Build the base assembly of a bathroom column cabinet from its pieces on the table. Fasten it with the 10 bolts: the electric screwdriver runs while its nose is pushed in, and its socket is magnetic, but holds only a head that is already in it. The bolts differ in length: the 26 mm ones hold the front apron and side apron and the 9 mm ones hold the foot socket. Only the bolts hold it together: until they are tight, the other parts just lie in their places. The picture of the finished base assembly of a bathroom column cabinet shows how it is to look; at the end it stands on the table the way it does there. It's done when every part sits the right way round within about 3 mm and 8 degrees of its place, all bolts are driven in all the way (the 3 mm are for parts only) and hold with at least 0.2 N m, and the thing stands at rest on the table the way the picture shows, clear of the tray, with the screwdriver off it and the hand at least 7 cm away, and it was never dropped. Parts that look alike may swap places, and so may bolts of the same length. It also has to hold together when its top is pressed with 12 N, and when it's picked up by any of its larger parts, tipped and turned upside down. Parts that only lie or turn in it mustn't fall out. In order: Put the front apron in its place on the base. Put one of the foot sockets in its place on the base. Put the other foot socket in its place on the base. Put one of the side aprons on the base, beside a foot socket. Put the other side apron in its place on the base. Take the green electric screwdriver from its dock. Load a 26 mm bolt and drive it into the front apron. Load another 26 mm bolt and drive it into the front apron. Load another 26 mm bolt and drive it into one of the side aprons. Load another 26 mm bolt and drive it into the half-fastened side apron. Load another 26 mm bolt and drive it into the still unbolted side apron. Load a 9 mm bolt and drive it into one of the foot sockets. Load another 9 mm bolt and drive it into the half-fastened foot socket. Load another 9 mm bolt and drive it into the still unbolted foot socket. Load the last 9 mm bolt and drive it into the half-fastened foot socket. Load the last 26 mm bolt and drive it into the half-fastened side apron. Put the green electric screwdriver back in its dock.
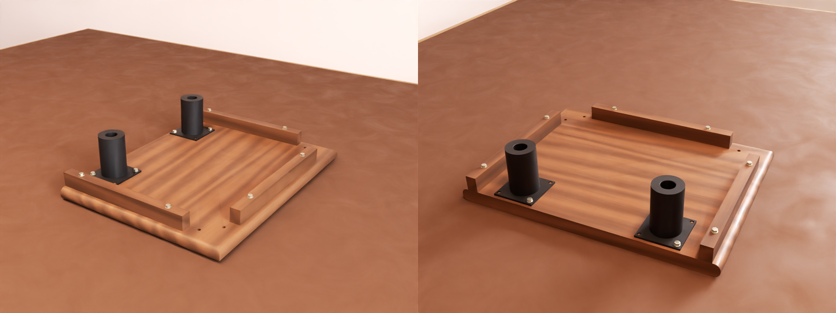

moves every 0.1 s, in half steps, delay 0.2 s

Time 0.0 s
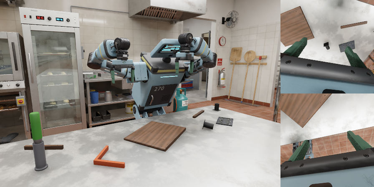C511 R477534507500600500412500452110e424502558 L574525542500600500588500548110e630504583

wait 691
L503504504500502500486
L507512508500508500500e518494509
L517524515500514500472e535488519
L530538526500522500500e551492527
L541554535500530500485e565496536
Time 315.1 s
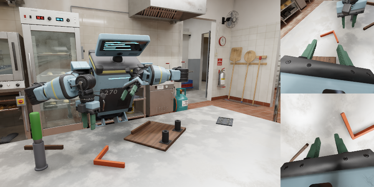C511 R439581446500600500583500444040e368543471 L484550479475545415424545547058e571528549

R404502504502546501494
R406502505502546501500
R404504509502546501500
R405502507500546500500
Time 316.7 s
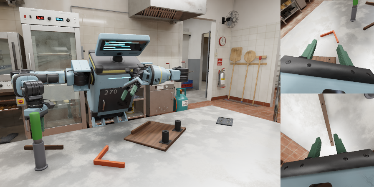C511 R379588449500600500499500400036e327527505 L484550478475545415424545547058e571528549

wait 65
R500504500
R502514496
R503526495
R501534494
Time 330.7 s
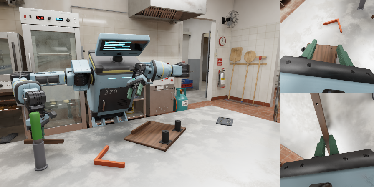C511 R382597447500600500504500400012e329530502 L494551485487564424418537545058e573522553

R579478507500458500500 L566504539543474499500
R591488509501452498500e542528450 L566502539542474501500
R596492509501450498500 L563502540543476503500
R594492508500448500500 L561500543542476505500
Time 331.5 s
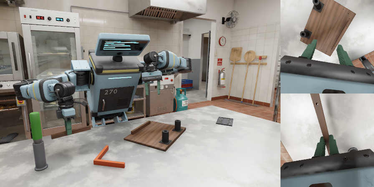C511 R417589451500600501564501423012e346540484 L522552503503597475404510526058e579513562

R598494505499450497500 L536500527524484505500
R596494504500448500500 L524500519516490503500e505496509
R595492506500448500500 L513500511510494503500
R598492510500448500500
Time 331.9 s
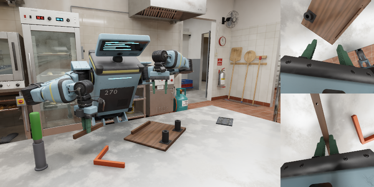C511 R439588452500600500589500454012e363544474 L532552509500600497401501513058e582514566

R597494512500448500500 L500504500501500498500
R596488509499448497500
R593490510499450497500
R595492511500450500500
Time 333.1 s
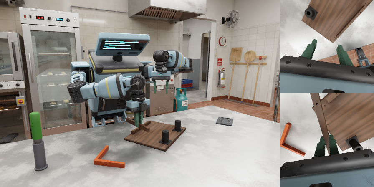C511 R502583458499600501576500565012e425540469 L532552510500600500401500512058e582513567

R556496505499468497500
R538498503499478497500
R520498501498490499500
R506498501500496500500
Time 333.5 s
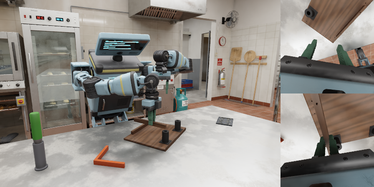C511 R517581460500600500555500584012e442536476 L533552510500600500401500512058e582513567

hold
hold
hold
hold
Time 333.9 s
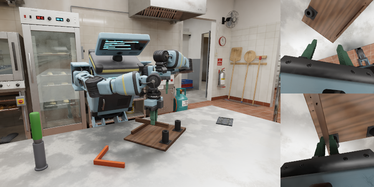C511 R519581460500600500552500585012e444536478 L532552510500600500401500512058e582513567

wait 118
R499504497
R498510490
R497522483
R495534478
R493544474
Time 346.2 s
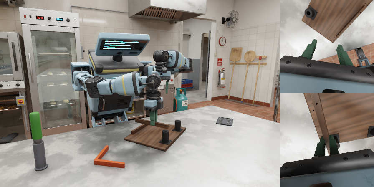C511 R518582459500600500552500585012e444536478 L532552510500600500401500512058e582513567

R489550472
R490548475499500502500
R491542482
R495534491500500500500
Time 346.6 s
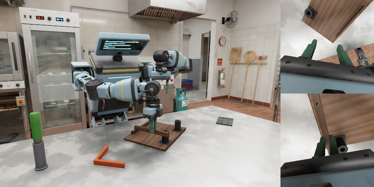C511 R517591453500600500552500585012e444540478 L532552510500600500401500512058e582513567

R497528496
R500520500
R502512501
R502506501
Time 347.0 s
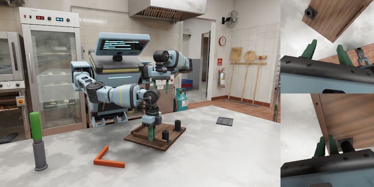C511 R515599451499600500552500585012e444544479 L532552510500600500401500512058e582513567

hold
hold
hold
hold
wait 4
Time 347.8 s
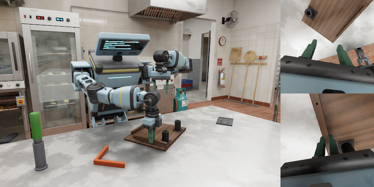C511 R516601451499600500552500585012e444544479 L532552510500600500401500512058e582513567

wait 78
R499504502
R498506504
R499508502
R500506500
R500506500
R500508500
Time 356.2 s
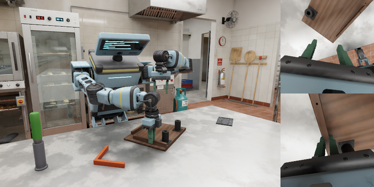C511 R516602451499600500552500585012e444545479 L532552510500600500401500512058e582513567

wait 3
R498506499
hold
R500506500
hold
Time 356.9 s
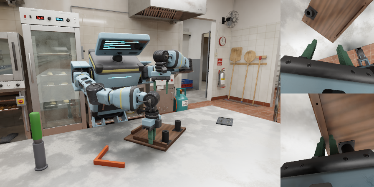C511 R516602451500600500552500585012e444545479 L532552510500600500401500512058e582513567

hold
hold
hold
Re507528512
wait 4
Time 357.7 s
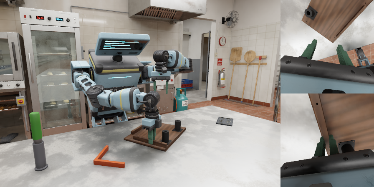C511 R516602451499600500553500585012e445549481 L532552510500600500401500512058e582513567

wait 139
R500506500500500500519
hold
hold
hold
hold
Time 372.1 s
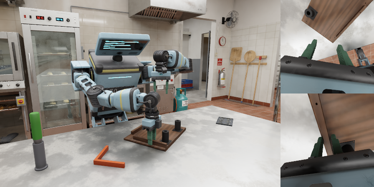C511 R516603451499600500552500585031e445549481 L532552510500600500401500512058e582513567

hold
R498498499
R498496499
R500488500
R499474502
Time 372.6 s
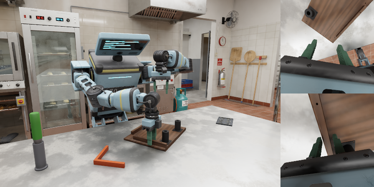C511 R515603451499600500552500585031e444549481 L532552510500600500401500512058e582513567

R500456500
R497440496500502500500
R493430496502508501500
R482424496502518501500
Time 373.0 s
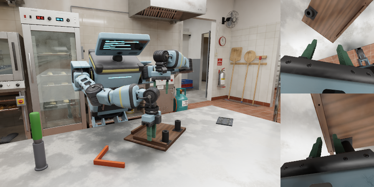C511 R515595451499600500553500585031e444547480 L532552510500600500401500512058e582513567

R472418493500528500504
R463414489500536500500e465452472
R456414490500542500500e457438470
R452414490500546500497e453434473
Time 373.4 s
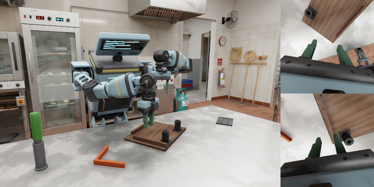C511 R511578450500600500566500575036e441540476 L532552510500600500401500512058e582513567

R451414492500548500500e451430476
R449416491502548501500e451426483
R448416488502548501500e452420490 L500498500
R447416485502548501500e453424495
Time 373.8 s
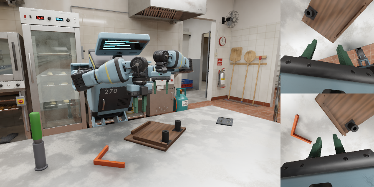C511 R500560448500600500588500548032e430526470 L532552510500600500401500512058e582513567

R441430484502548501500e450432498 Le500504500
R434446481500548500504e439446497
R423462480500548500500
R416470481500548500497e423482494
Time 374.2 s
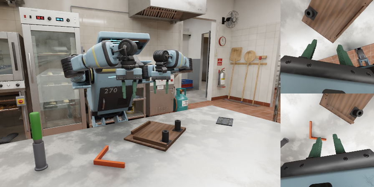C511 R488544444500600501599500514034e419510469 L533553510500600500401500512058e582512567

R408490479502548501500e418488495
R404494478500548500500
R402496477500548500500
R400498476502548501500
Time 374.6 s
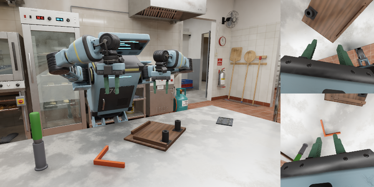C511 R469538440500600501597500477034e402505467 L532552510500600500401500512058e582513567

R400498476502546501500e421502511
R400498476500546500504
R400496478499548502500
R397498479501548503500
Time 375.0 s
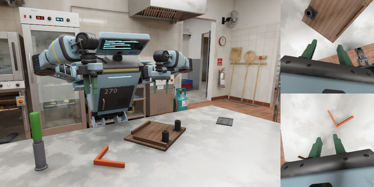C511 R447538435501600501583500444036e384506468 L532552510500600500401500512058e582513567

R400498478500548500500
R400500476500548500500e439506524
R401500474500548500500
R403498475500548500503
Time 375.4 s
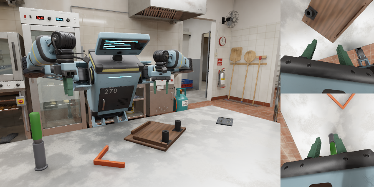C511 R425537430501600500557500418038e368509472 L532552510500600500401500512058e582513567

R402498477500546500500
R401498479502546501495
R401498479501548503500
R402498477499548502500e467502522
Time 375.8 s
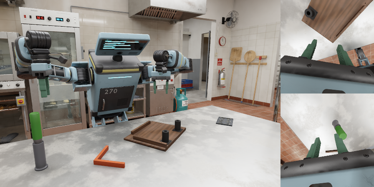C511 R403537424501600500524500403041e357511478 L532552510500600500401500512058e582513567

R402498477499548502500
R402498477500548500500
R405504476500548500500
R407510477499548502500
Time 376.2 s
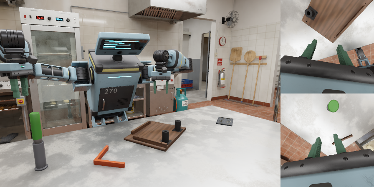C511 R382536419501600500488500401036e350512482 L532552510500600500401500512058e582513567

R414522480499548502500
R425534481499548502500
R435552484500548500500
R443570485500546500500
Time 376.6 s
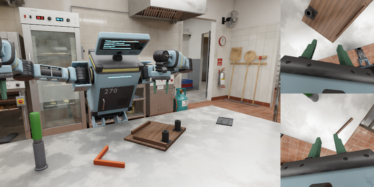C511 R362540415501600500453500412036e347514484 L532552510500600500401500512058e582513567

R446584487499546502500
R448588488499548502500
R451586487500548500500e493518505
R453584486500548500500
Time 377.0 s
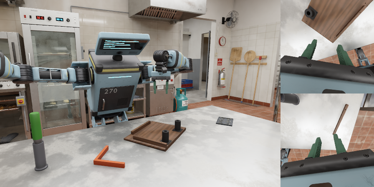C511 R350556412500600500425500434036e344519486 L532552510500600500401500512058e582513567

R456582485498546499500
R458584491500542500500
R463574493499534502500
R471560495499524502500
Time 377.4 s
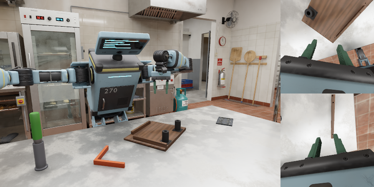C511 R339574409501600500406501465036e343523486 L532552510500600500401500512058e582512567

R482544496498516499500
R492528498
R496514498
hold
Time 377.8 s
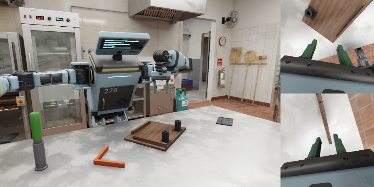C511 R334587408501600500402500481036e345528484 L532552510500600500401500512058e582512567

hold
R502500501
hold
hold
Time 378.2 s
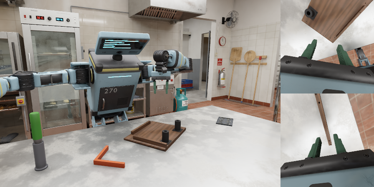C511 R334588408500600500402500481036e345528484 L532552510500600500401500512058e582512567

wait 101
Re503512499
hold
Re500518500
hold
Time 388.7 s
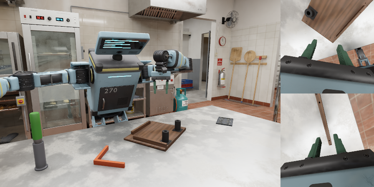C511 R334587408501600499402500481036e345529484 L532552510500600500401500512058e582512567

Re500516500
hold
Re504516497
hold
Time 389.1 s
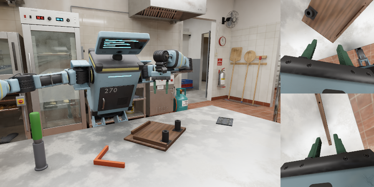C511 R334587408501600499402500481036e345532484 L532552510500600500401500512058e582512567

Re504514497
hold
Re504516497
hold
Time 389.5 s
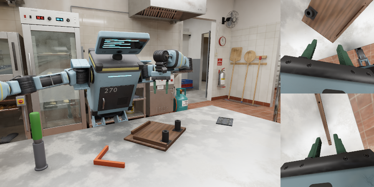C511 R334588408501600500402500481036e346535484 L532552510500600500401500512058e582512567

hold
hold
hold
hold
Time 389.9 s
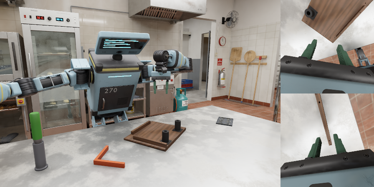C511 R334588408501600500402500481036e346537484 L532552510500600500401500512058e582512567

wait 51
R500496500
R501490498
R504488497502500501500
R504492497
R504498495
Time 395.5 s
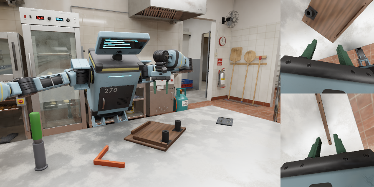C511 R334586408500600500402500481036e347536484 L532552510500600500401500512058e582512567

R502506496
R501510498
R500510500
R500508500
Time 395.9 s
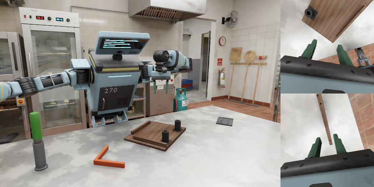C511 R335586407500600500402500481036e348536482 L532552510500600500401500512058e582512567

hold
hold
hold
hold
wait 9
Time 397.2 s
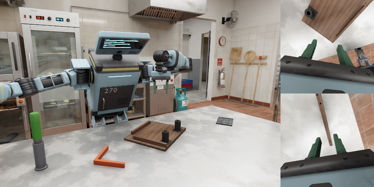C511 R335588407500600500402500481036e348537482 L532552510500600500401500512058e582512567

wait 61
R501504503
R499512511
R496520518
R494530522
R496538522
R497544519
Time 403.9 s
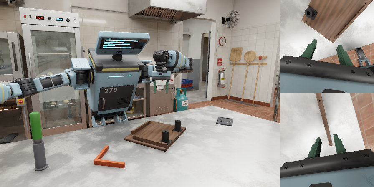C511 R334590409500600500402500481036e345538485 L532552510500600500401500512058e582512567

R498542513
R499538506
R499532502
R500528500
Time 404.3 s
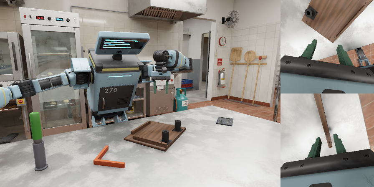C511 R334599413500600500402500481036e341540489 L532552510500600500401500512058e582512567

R501522498
R501514498500498500500
R500508500
hold
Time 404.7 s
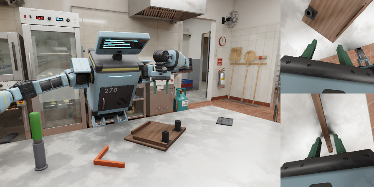C511 R333605413500600500402500481036e342542489 L532552510500600500401500512058e582512567

hold
hold
R500500500500500500465
hold
hold
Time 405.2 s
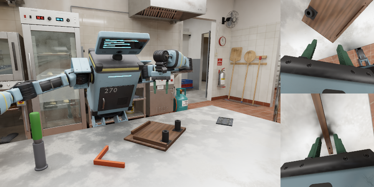C511 R333606413500600500402500480036e342543489 L532552510500600500401500512058e582512567

hold
hold
hold
hold
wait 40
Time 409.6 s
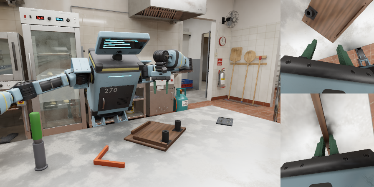C511 R333606413500600500402500480013e342543489 L532552510500600500401500512058e582512567

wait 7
R500498500 L497498496500498504495
R500492500 L495496488500496509500
R499478502 L489490477500492518491
R499462502 L480484464498488528500
R505446503499500497500 L472478453498484537495
R514432507501500494500 L467474444499480544500
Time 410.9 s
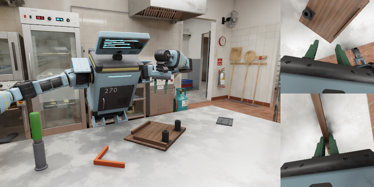C511 R333604413500600500402500480013e342542489 L531551508493600500401493509048e582513566

R528422511503498488500 L465470439499478548497
R545420513505496480500 L466466437498478550500
R559420516507496477500 L467464435496478549500e491522482
R568424520509496473500 L467462431492478547500
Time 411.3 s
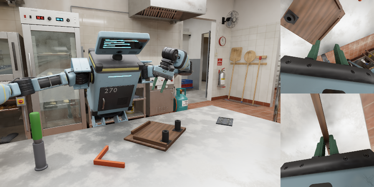C511 R337590415505600501402505480013e339537491 L524545496462593496408462495040e580518563

R571426523508496470500 L467460431488478548497
R567424522508496470500e499484497 L469462431485478548500
R565422521508496470500 L471462432483478548500e492538489
R565422523508496470500e505492494 L473460433483478548500
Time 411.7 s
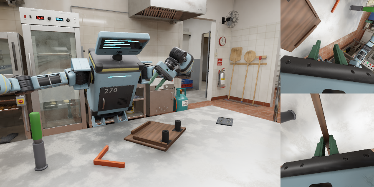C511 R350573419524597506406524477013e338534491 L517537481433573483429431484037e578524559

R568424524509496469500 L472458435483480543500e488536488
R574428525509494469500 L467474439488482539500
R580428523508494470500 L466472448488484530503
R585440526510496471500 L468490460492490521500
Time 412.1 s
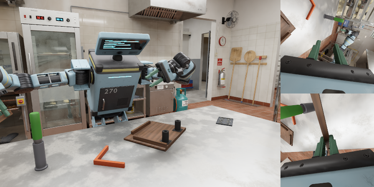C511 R365556424544589513414546477013e339532490 L511529466417544465459410484037e576533555

R591448529510496471500 L474496472496494513496
R597458530510496469500 L479502483
R599464530510496469500 L487502494
R596464531510496471500
